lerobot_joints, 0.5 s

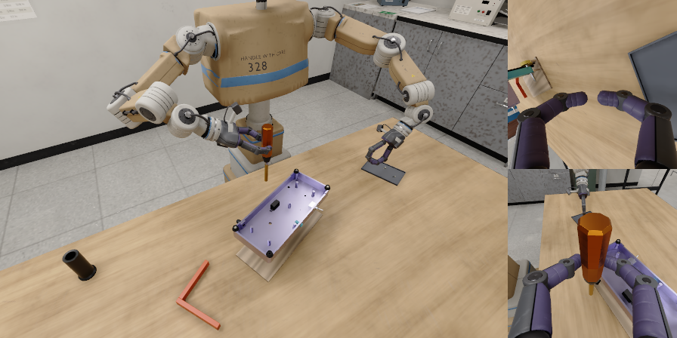R joints 44 59 -24 104 -69 24 145, 420 -222 284, 23 86 -46, 97 -26 0, 22, tips 0 -19 145, 0 19 146. L joints 82 26 -117 46 -41 51 29, 488 209 72, -7 -64 -77, 13 76 -64, 11, tips 0 14 130, 0 -13 130. Torso joints 506. Base. Camera 911 -528 717, -65 35 -68, 49 87 -2
{"right_j1.pos": 44.1, "right_j2.pos": 58.9, "right_j3.pos": -24.1, "right_j4.pos": 104.0, "right_j5.pos": -68.7, "right_j6.pos": 24.2, "right_j7.pos": 144.6, "right_grip.pos": 17, "right_thumb_x.pos": 0.0, "right_thumb_y.pos": -19.2, "right_thumb_z.pos": 145.4, "right_index_x.pos": 0.0, "right_index_y.pos": 19.5, "right_index_z.pos": 145.7, "left_j1.pos": 82.2, "left_j2.pos": 25.9, "left_j3.pos": -117.1, "left_j4.pos": 46.0, "left_j5.pos": -41.0, "left_j6.pos": 51.1, "left_j7.pos": 28.8, "left_grip.pos": 9, "left_thumb_x.pos": 0.0, "left_thumb_y.pos": 14.2, "left_thumb_z.pos": 129.8, "left_index_x.pos": 0.0, "left_index_y.pos": -13.4, "left_index_z.pos": 130.4, "t1.pos": 505.6, "forward.pos": 0.0, "left.pos": 0.0, "turn_left.pos": 0.0}

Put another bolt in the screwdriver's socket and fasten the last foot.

{"right_j1.pos": 44.2, "right_j2.pos": 59.0, "right_j3.pos": -24.1, "right_j4.pos": 104.0, "right_j5.pos": -68.8, "right_j6.pos": 24.3, "right_j7.pos": 144.7, "right_grip.pos": 6, "right_thumb_x.pos": 0.0, "right_thumb_y.pos": 7.8, "right_thumb_z.pos": 132.4, "right_index_x.pos": 0.0, "right_index_y.pos": -20.5, "right_index_z.pos": 122.3, "left_j1.pos": 90.4, "left_j2.pos": 19.1, "left_j3.pos": -133.7, "left_j4.pos": 49.1, "left_j5.pos": -42.7, "left_j6.pos": 43.0, "left_j7.pos": -6.3, "left_grip.pos": 10, "left_thumb_x.pos": 0.0, "left_thumb_y.pos": 14.3, "left_thumb_z.pos": 129.9, "left_index_x.pos": 0.0, "left_index_y.pos": -13.8, "left_index_z.pos": 130.3, "t1.pos": 505.2, "forward.pos": 0.0, "left.pos": 0.2, "turn_left.pos": 0.0}
